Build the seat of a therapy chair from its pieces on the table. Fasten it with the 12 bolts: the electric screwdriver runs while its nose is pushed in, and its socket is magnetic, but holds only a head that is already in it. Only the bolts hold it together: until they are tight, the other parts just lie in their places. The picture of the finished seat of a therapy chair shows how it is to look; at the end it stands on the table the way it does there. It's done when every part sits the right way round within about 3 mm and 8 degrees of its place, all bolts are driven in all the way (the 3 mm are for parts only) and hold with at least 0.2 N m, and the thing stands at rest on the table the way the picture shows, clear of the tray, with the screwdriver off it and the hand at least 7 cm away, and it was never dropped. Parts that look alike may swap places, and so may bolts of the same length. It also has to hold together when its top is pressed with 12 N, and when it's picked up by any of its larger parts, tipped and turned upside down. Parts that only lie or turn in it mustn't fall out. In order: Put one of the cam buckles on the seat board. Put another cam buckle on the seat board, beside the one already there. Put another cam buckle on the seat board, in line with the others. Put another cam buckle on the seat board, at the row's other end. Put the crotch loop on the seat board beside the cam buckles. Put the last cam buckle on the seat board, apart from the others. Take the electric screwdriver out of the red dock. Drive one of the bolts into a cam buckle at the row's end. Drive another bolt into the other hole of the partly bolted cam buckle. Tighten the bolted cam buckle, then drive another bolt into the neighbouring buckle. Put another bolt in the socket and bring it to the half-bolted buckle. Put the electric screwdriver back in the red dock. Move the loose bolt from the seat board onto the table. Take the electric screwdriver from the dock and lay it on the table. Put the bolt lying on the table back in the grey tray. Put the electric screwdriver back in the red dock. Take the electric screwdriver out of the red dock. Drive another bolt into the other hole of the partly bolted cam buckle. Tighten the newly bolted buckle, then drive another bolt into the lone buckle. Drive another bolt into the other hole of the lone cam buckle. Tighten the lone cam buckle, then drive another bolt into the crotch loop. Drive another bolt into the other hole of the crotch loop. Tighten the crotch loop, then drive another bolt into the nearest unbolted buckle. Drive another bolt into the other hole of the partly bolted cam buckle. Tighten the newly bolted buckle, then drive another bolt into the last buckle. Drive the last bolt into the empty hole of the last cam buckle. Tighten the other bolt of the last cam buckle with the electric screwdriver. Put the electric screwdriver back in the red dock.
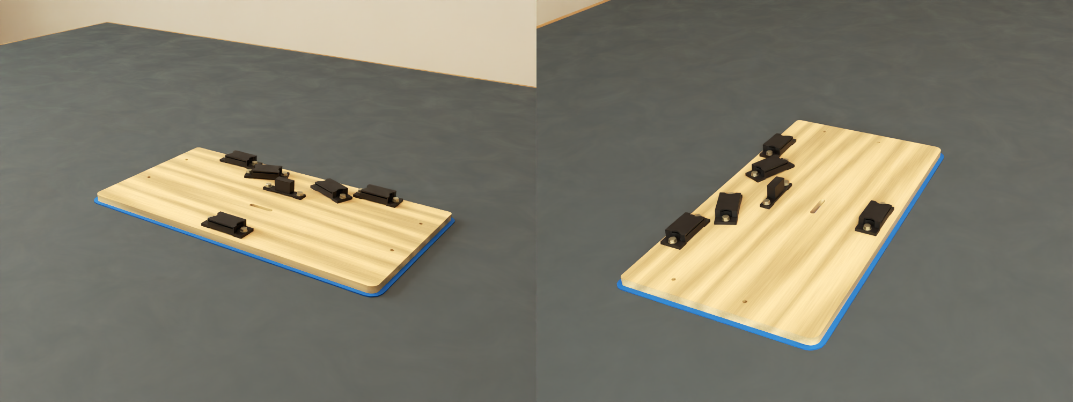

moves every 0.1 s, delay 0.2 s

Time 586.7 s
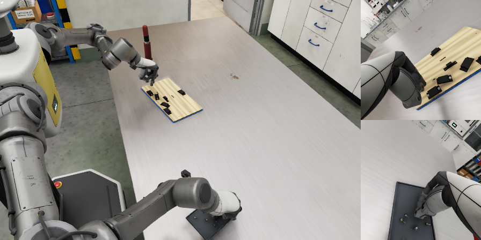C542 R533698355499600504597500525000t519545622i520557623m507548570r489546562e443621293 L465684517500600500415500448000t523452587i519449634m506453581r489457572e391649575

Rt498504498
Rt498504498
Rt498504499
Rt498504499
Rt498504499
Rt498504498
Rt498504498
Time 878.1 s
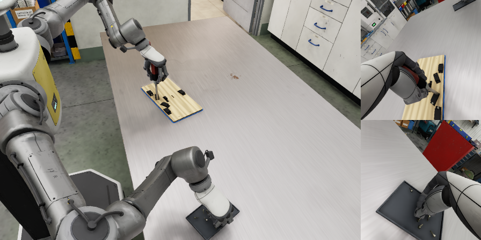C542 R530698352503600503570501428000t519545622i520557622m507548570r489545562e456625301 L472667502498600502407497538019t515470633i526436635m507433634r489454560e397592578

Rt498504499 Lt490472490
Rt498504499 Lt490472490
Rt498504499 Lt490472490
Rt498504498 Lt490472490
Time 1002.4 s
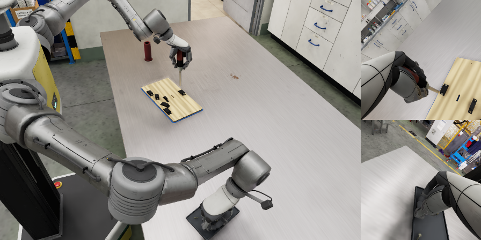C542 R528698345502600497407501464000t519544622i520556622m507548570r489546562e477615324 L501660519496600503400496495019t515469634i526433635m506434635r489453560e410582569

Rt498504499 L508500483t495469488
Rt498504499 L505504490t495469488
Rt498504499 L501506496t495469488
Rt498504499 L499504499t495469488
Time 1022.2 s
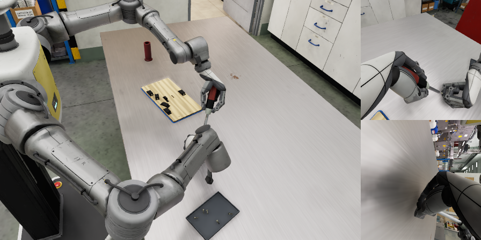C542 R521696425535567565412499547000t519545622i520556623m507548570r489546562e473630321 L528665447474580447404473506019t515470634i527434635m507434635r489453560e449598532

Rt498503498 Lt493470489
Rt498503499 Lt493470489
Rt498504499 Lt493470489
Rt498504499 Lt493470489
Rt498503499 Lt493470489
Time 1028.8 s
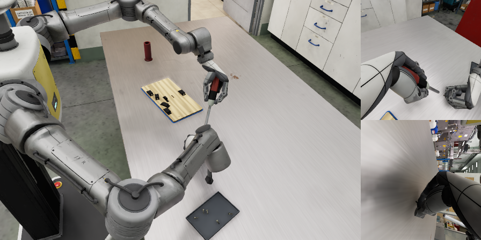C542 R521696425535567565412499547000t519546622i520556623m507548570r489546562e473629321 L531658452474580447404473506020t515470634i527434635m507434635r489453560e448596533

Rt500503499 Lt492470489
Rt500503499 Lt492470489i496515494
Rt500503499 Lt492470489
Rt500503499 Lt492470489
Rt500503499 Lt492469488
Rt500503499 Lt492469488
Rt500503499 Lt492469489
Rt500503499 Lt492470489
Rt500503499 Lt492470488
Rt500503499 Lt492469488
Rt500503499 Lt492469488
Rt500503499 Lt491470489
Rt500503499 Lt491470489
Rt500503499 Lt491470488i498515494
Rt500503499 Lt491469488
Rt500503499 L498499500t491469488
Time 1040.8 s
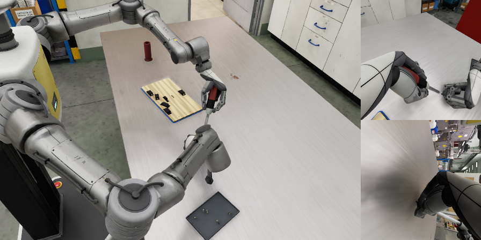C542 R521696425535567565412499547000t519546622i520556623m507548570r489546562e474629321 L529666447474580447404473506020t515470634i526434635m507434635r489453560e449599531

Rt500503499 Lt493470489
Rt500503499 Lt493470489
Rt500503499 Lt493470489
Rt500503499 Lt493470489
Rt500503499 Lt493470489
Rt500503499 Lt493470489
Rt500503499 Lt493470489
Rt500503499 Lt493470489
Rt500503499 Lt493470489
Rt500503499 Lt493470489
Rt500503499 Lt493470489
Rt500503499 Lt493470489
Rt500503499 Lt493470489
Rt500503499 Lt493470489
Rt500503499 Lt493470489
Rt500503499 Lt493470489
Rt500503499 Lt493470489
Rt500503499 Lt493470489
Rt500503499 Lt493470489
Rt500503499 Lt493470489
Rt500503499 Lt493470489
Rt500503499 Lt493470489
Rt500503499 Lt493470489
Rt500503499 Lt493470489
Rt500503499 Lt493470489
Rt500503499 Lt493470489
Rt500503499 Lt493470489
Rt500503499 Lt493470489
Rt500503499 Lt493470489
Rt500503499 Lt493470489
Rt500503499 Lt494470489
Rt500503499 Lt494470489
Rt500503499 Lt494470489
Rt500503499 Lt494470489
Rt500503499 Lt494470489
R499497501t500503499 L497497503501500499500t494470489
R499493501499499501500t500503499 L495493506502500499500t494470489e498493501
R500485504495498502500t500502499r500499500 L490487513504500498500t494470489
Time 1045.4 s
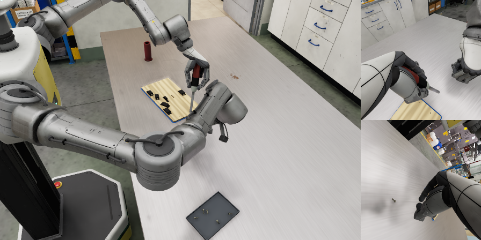C542 R523680435510595529405500532000t518540623i519562624m507547576r490544571e491611353 L512651473484594469401483499020t515470634i526434635m507434635r489453560e430577551

R500499514483495504500m500500502 L471492543513500496500t494470489e470488520
R499500508489497502500m499500502 L469495542513500496500t494470489
Rm499500502 L467498539513500497500t494470489
L470500532511500498500t494470489
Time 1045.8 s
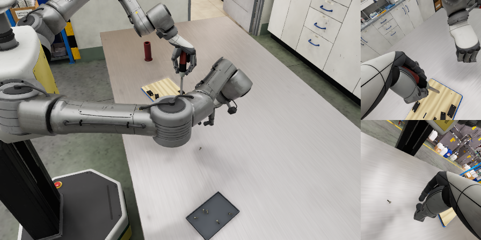C542 R523679441500600501403500523000t518539622i519563624m507547578r489544571e494610374 L500648493492599488400491497020t515470634i526434635m507434635r489453560e415572561

L479501522508500498500t494470489
L488502513505500499500t494470489e492499504
L495501505t494470489
Lt494470489
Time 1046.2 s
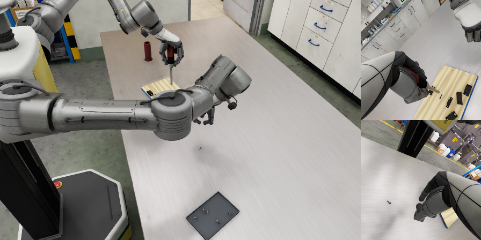C542 R523679441500600499403500522000t518539622i519563624m506547580r489544571e494610375 L489648506496600502400496496020t515470634i526434635m507434635r489453560e406572567

Lt494470489
Lt494470489
Lt494470489
Lt494470489
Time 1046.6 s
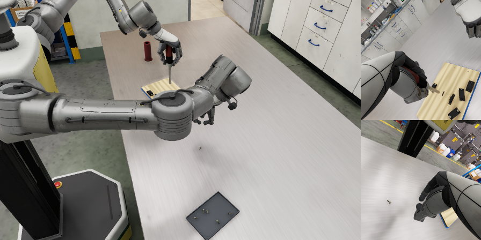C542 R523679441500600499403500522000t518539622i519563624m506547580r489544571e494610375 L489648507496600503400496496019t515470634i526434635m507434635r489453560e406571567

Lt494470489
Lt494470489
Lt494470489
Lt494470489
Lt494470489
Lt494470489
Lt494470489
Lt494470489
Lt494470489
Lt494470489
Lt494470489
Lt494470489
Lt494470489
Lt494470489
Lt494470489
Lt495470489
Lt495470489
Lt495470489
Lt495470489m499512495
Lt495470489
Lt495470489
Lt495470489
Lt495470489
Lt495470489
Lt495470489
Lt495470489
Lt495470489
Lt495470489
Lt495470489
Lt495470489
Lt495470489
Lt495470489
Lt495470489
Lt495470489
Lt495470489
Lt495470489
Lt495470489
Lt495470489
Lt495470489
Lt495470489
R499500497500501500500 Lt495470489
R500503490499505500500 Lt495470489
R501510483499509500500e499502487 Lt495470489
R501521476499513500500 Lt495470489
R501528475498513501500 Lt495470489
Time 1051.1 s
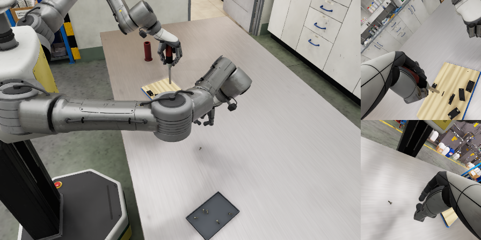C542 R523681439500600498404501528000t518539622i519563624m506547580r489544571e494610371 L489649507496600503400496496019t515470634i526434635m507434635r489453560e406571567

R501526482499510501500 Lt495470489
R501517490500506500500 Lt495470489
R499508496 Lt495470489
Lt495470489
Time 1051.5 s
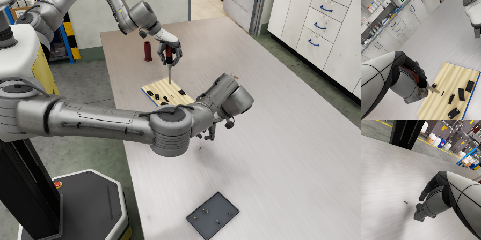C542 R524692430498600496410500543000t518539622i519563624m506547580r489544571e493616364 L489649507496600503400496496019t515470634i526434635m507434635r489453560e406571567

Lt495470489
Lt495470489
Lt495470489
Lt495470489
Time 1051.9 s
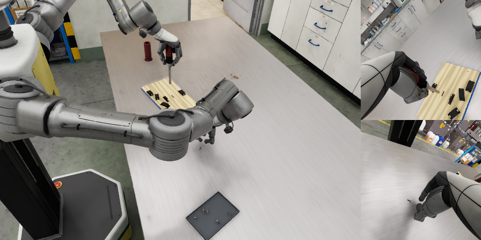C542 R524693430499600497410500544000t518539622i519563624m506547580r489544571e493616363 L489648507496600503400496496019t515470634i526434635m507434635r489453560e406571567

Lt495470489
Lt495470489
Lt495470489
Lt495470489
Lt495470489
Lt495470489
Lt495470489
Lt495470489
Lt495470489
Lt495470489
Lt495470489
Lt495470489
Lt495470489
Lt495470489m499512494
Lt495470489
Lt495470489
Lt495470489
Lt495470489
Lt495470489
Lt495470489
R498500498 Lt495470489
R495502493 Lt495470489i496515494
R492505489 Lt495470489
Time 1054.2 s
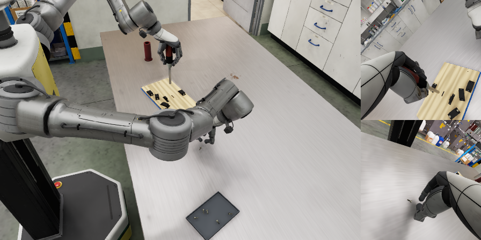C542 R524693429499600497410500544000t518539622i519563624m506547580r489544571e493616363 L489648507496600503400496496019t515470634i526434635m507434635r489453560e406571567

R492507488 Lt495470489
R493508491 Lt495470489
R496508495 Lt495470489
R498506498 Lt495470489
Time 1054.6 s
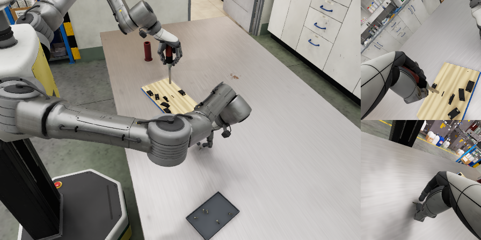C542 R522696425499600497410500544000t518539622i519563624m506547580r489544571e492617358 L488648507496600503400496496020t515470634i524434635m506434635r489453560e406571567

Lt495470489
Lt495470489
Lt494470489
Lt494470489
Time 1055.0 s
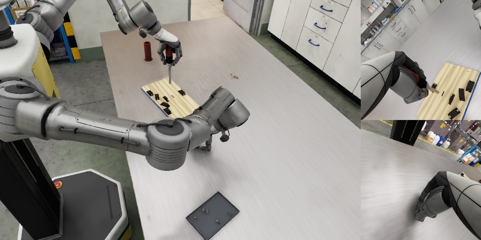C542 R521698425499600497410500544000t518539622i519563624m506547580r490544571e492618358 L489648507496600503400496496020t515470634i525434635m506434635r489453560e406571567

Lt494470489
Lt494470489
Lt494470489i498515494
Rt501502500i500498500 Lt494470489
R499500499t501505500i500495500 Lt494470489
R500501499t501505500 Lt494470489m500512495
Rt501505500i501495500 Lt494470489
Rt500501500i500499500 Lt493470489
R499501499t500504498i500497498m500500499r500500499 Lt493470489
Rt500505498i500496498m500500496r500500497 Lt493470489
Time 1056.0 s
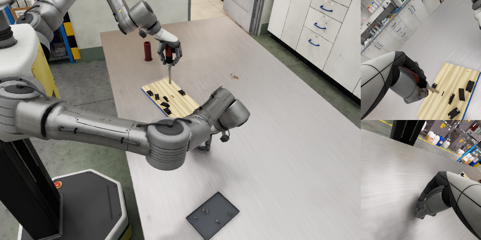C542 R521698425499600497410500544000t519544623i520558624m506547580r489544571e492618358 L488648507496600503400496496020t515470634i525434635m507434635r489453560e406571567

Lt493470489
R499500500t500504499m500500497r500500497 Lt493470489
Rt500504499m500500497r500500497 Lt493470489
Rm500500497r500500497 Lt493470489
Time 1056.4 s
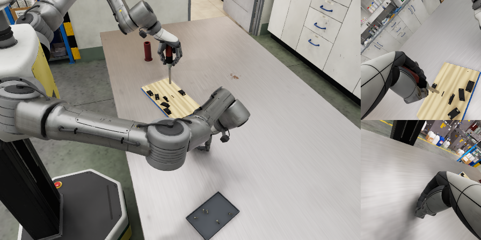C542 R521698424499600497410500544000t519545622i520557623m507547576r490544568e492618358 L488648507496600503400496496020t515470634i525434635m507434635r489453560e406571567

Rm500500497r500500497 Lt493470489
Rm500500497r500500497 Lt493470489
Rr500501497 Lt493470489
Rm500501498 Lt493470489
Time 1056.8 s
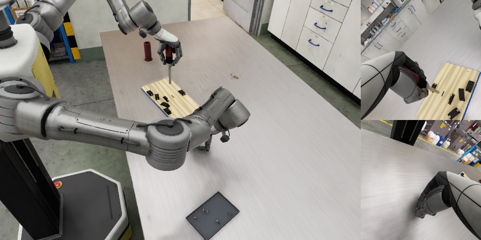C542 R521698424499600497410500544000t519545622i520557623m507547572r490544564e492618358 L488648507496600503400496496020t515470634i525434635m507434635r489453560e406571567

Rm500501498 Lt493470489
Rr499501499 Lt493470489
R499499500 Lt493470489
R499496500 Lt492470489
R499491500501500499500t500503498 L501498498499500500500t492470489
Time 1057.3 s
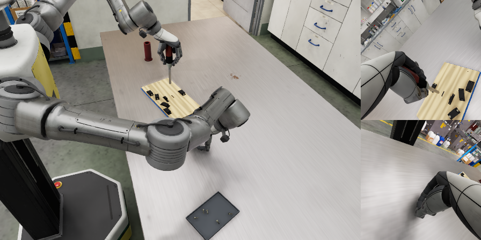C542 R521698424499600496410500544000t519546622i519557623m507548569r489546562e492618358 L489648507496600503400496496020t515470634i525434635m507434635r489453560e406571567

R498487499506500497500t500503498 L505496493498500501500t492470489
R497487498512501494500t500503498 L512495486496500502500t492470489
R497492496518501491500t500504498e490498465 L521492476492500503500t492470489
R497495495523501489500t500504499 L528491469490500504500t492470489
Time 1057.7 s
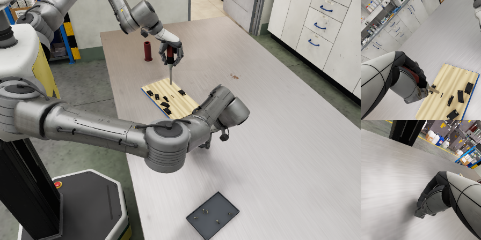C542 R521694425504600505410501544000t519545622i519557623m507548569r489546562e490616351 L491648504494600499400494496020t515470634i525434635m507434635r489453560e409570565

R497498495525501488500t500504499 L531491465489500504500t492470489
R498499496526501488500t500504498 L531492463487500504500t492470489e531503478
R497500497527501488500t500503498 L529496464487500504500t492470489
R497501498525501488500t500503498 L529500464487500504500t492470489
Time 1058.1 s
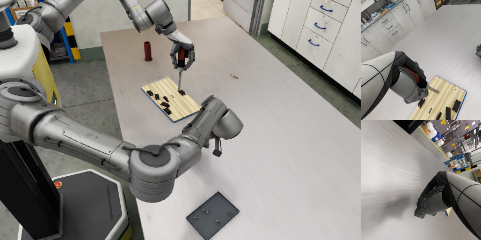C542 R521692425520590539411500546000t519546622i519557623m507548569r489546562e482619333 L504645488487598482401486498020t515470634i525434635m507434635r489453560e422570556

R497504498521501489500t500503498 L529505464487500504500t492470489e531518476
R498506499516500492500t500504499 L530508465487500504500t492470489
R499507499509500496500t500504499 L529509467487500503500t492470489
R499508500t500504499 L528511469488500503500t492470489
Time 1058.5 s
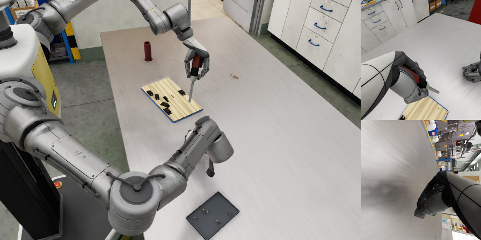C542 R521693425533570563412500547000t519545622i520557623m507548569r489546562e474628321 L518646471479591464402478502020t515470634i525434635m507434635r489453560e435577546

R498506501501500499500t500503498 L525513470489500503500t492470489e526528474
R498503501t500503498 L520515472490500503500t492470489
Rt500503498 L512516478494499502500t492470489i498515495
Rt500504499 L504515485497499500500t492470489
